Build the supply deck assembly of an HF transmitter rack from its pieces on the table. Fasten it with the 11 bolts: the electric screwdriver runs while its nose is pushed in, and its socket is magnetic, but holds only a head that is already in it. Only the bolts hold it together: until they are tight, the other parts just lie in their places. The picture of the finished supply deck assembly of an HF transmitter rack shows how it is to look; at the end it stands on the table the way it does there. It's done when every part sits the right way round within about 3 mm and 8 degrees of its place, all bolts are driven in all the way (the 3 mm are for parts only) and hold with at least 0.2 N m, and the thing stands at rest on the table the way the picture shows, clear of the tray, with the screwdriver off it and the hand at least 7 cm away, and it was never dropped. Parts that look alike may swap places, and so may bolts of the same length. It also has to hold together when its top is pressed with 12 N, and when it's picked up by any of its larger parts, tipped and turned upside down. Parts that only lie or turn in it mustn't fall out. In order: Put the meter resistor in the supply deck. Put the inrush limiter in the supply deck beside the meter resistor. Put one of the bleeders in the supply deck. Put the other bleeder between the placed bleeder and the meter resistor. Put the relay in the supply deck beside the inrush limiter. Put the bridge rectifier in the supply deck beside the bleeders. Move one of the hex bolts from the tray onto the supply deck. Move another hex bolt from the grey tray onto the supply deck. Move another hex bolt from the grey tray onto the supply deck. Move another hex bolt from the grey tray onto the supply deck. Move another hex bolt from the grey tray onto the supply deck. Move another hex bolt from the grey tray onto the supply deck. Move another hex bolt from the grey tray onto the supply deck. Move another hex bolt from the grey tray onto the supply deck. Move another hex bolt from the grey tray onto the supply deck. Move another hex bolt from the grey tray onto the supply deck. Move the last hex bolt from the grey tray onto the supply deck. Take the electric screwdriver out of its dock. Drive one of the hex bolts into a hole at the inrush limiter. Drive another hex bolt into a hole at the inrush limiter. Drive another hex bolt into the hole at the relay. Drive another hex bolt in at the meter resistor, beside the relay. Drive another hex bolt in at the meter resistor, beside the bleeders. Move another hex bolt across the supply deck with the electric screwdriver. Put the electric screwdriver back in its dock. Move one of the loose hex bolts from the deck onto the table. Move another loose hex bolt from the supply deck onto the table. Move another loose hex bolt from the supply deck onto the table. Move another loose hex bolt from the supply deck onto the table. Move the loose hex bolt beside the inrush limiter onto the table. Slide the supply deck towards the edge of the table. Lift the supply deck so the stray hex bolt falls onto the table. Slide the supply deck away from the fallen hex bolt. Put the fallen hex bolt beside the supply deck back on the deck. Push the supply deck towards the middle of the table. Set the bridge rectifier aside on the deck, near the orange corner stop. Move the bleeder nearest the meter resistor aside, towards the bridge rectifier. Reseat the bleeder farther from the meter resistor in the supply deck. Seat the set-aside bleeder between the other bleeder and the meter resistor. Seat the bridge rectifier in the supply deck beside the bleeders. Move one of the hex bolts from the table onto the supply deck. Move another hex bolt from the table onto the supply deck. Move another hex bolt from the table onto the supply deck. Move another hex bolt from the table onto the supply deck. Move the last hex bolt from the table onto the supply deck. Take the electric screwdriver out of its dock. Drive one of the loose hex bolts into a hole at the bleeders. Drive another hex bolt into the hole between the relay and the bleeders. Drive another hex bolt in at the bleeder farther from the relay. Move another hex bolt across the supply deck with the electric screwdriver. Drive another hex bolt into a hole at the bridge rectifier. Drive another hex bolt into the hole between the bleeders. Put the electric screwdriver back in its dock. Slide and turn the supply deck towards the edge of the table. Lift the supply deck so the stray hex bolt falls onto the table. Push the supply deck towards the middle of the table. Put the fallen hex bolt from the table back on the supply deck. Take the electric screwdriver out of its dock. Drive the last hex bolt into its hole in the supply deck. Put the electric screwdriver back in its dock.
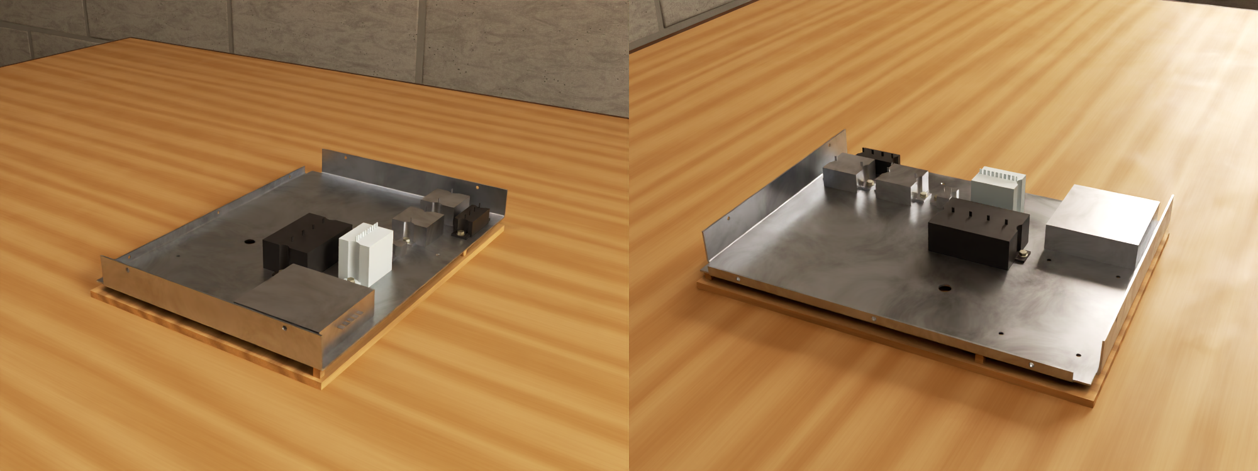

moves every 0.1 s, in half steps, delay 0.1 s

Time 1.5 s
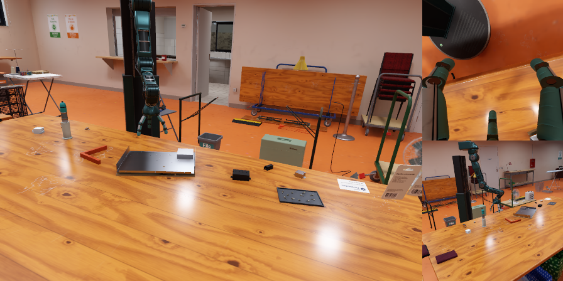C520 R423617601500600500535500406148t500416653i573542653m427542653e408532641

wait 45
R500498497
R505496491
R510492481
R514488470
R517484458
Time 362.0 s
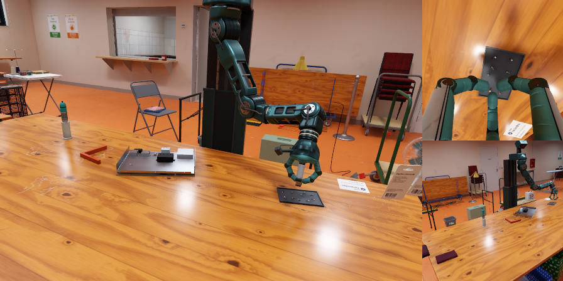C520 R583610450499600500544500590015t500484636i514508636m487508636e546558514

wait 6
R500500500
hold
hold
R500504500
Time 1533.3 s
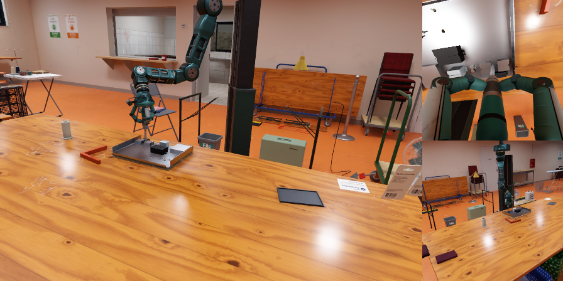C520 R425595560501600501453500588024t500479635i518510634m483510633e473535607

Ri487484488m511495493
Ri487484488m511495493
Ri487484488m511495493
Ri487484488m511495493
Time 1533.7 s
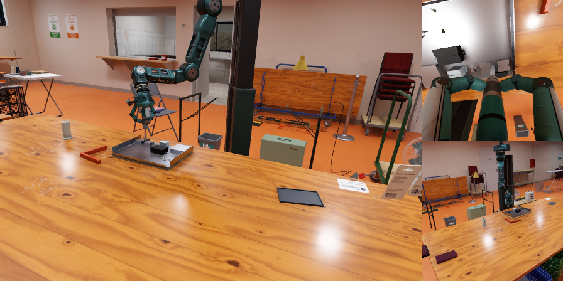C520 R425595560501600501453500588024t500479635i518510634m483510633e473535607

Ri487484488m511495493
Ri487485488m511495493
Ri487485488m511495493
Ri487485488m511495493
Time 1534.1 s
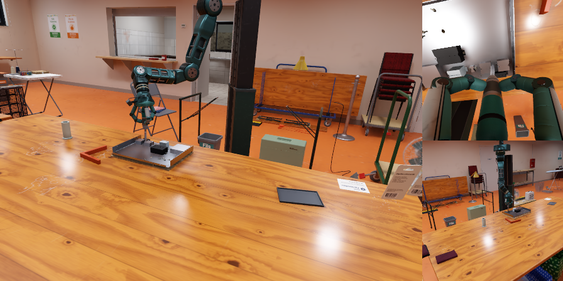C520 R425595560501600501453500588024t500479635i518510634m483510633e473535607

Ri487485488m511495493
Ri487485488m511495493
Ri487485488m511495493
Ri487485488m511495493
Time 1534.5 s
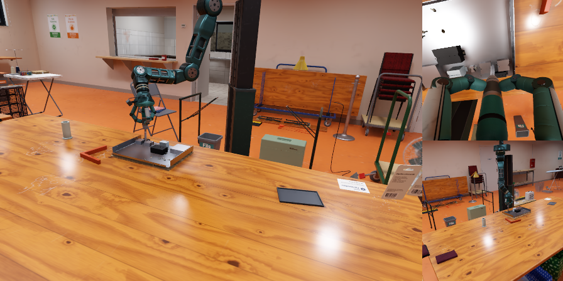C520 R425595560501600501453500588024t500479635i518510634m483510633e473535607

Ri487485488m511495493
Ri487485488m511495493
Ri487485488m511495493
Ri487485488m511495493
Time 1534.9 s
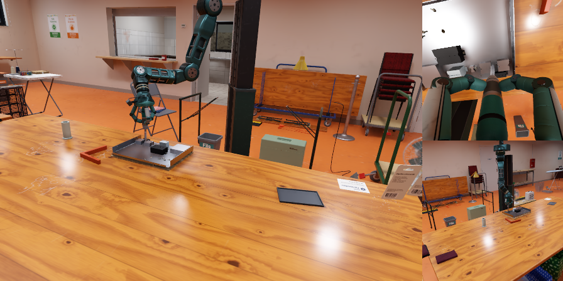C520 R425595560501600501453500588024t500479635i518510634m483510633e473535607

Ri487485488m511495493
Ri487485488m511495493
Ri487485488m511495493
Ri487485488m511495493
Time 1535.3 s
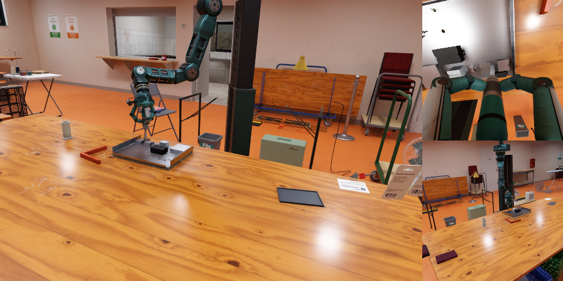C520 R425595560501600501453500588024t500479635i518510634m483510633e473535607

Ri487485488m511495493
Ri487485488m511495493
Ri487485488m511495493
Ri487485488m511495493
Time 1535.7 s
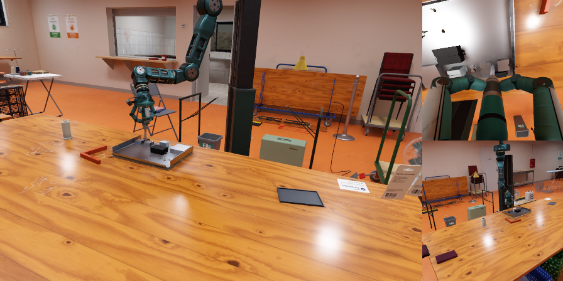C520 R425595560501600501453500588024t500479635i518510634m483510633e473535607

Ri487485488m511495493
Ri487485488m511495493
Ri487485488m511495493
Ri487485488m511495493
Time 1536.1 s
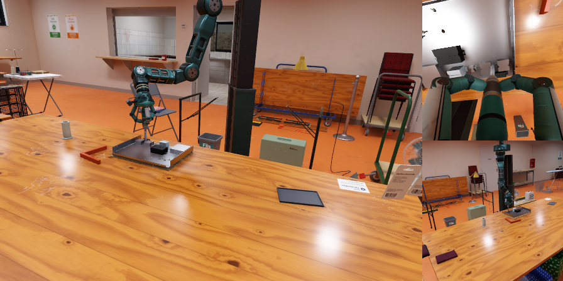C520 R425595560501600501453500588024t500479635i518510634m483510633e473535607

Ri487485488m511495493
Ri487485488m511495493
Ri487485488m511495493
R498500501i487485488m511495493
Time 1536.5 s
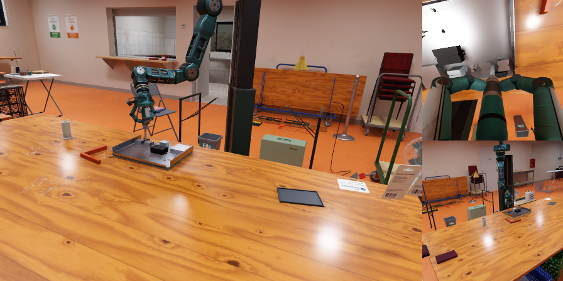C520 R425595560501600501453500588024t500479635i518510634m483510633e473535607

R497500503i487485488m511495493
R495500504i487485488m511495493
R494500502i487485488m511495493
Ri487485488m511495493
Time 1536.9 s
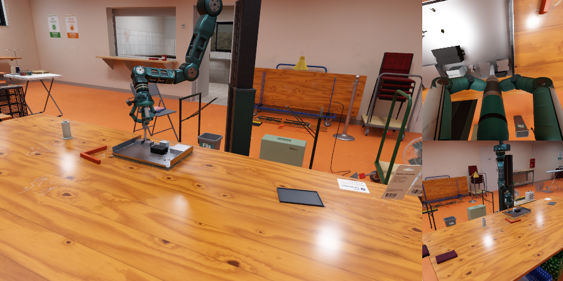C520 R424595561501600501453500588024t500479634i518510634m483510633e473535607

R498500501i487485487m511495493
R501500502i487485487m511495493
R504500499i487485487m511495493
R506500498i487485487m511495493
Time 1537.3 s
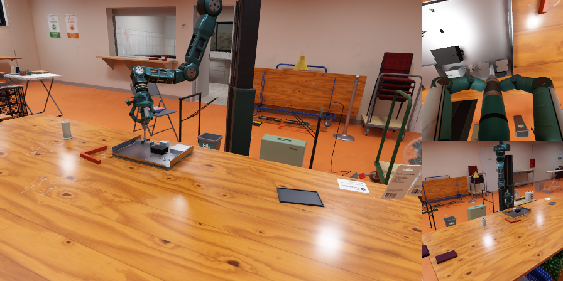C520 R424595561501600501453500588024t500479634i518510634m483510633e473535607

R507500496i487485487m511495493
R505500496i487485487m511495493
R500500497i487485488m511495493
R499500496i487485488m511495493
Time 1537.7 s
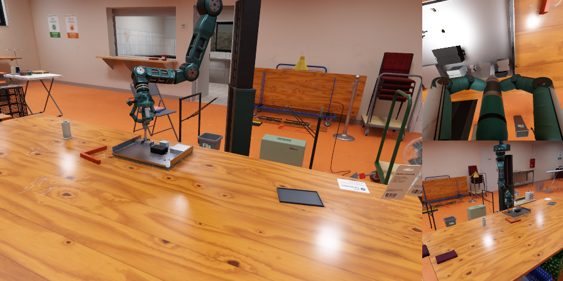C520 R425595560501600501453499588024t500479635i518510634m483510633e473535607

R498500494i487485488m511495493
R497500497i487485487m511495492
R500500503i487485487m511495492
R501500504i487485487m511495493
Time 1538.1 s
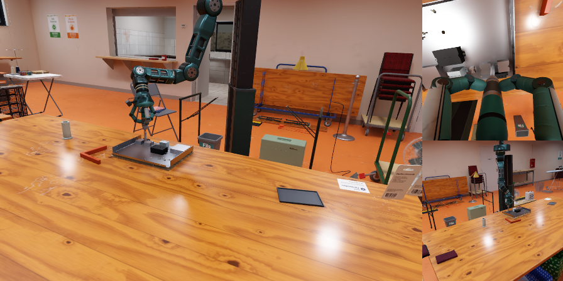C520 R424595560501600501453499588024t500479635i518510634m483510633e473535607

R502500506i487485487m511495493
Ri487485488m511495493
R504500505i487485488m511495493
R504500505i487485488m511495493
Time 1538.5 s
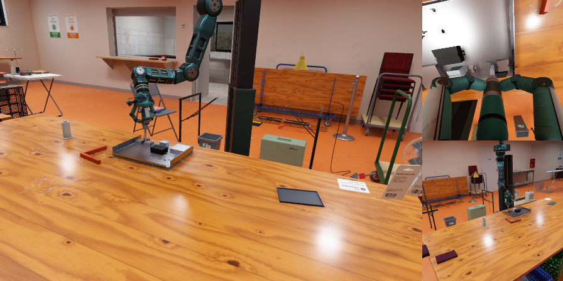C520 R425595561501600501453500588024t500479635i518510634m483510634e473535607

R502500506i487485487m511495492
Ri487485487m511495492
R499502498i487485487m512495492
R499502496i487485488m512495492
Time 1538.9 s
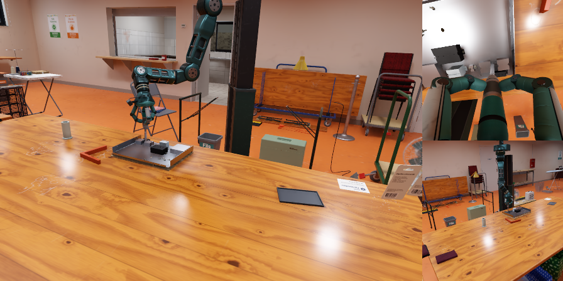C520 R425595561501600501453500588024t500479634i518510634m483510634e474535608

R499502496502500499500i487485488m512495492
R496502495i487485488m512495493
R496500495i487485488m512495493
R495502497i487485488m512495493
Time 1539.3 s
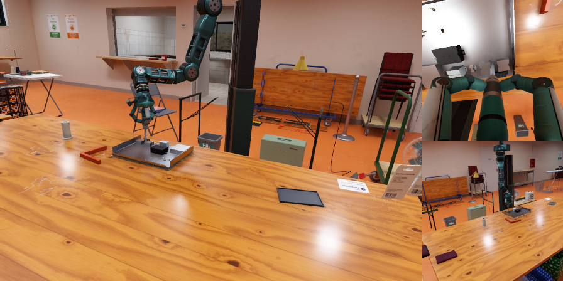C520 R424595561501600501453500588024t500479634i518510634m483510634e473535607

R495502497i487485487m511495492
R497502500i487485488m511495493
R501500502i487485487m511495493
R504500502i487485487m511495493
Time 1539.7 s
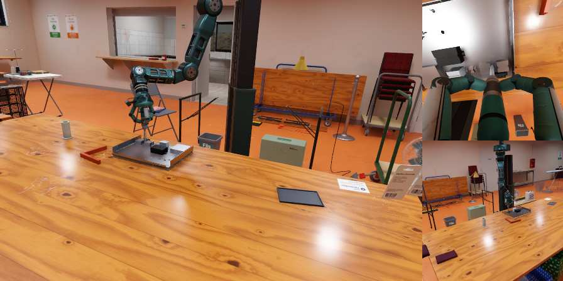C520 R424595560502600501453500588024t500479634i518510634m483510633e472535606

R507502502i487485487m511495493
Ri487485487m511495493
R501500502i487485488m511495493
R498500501i487485488m511495493
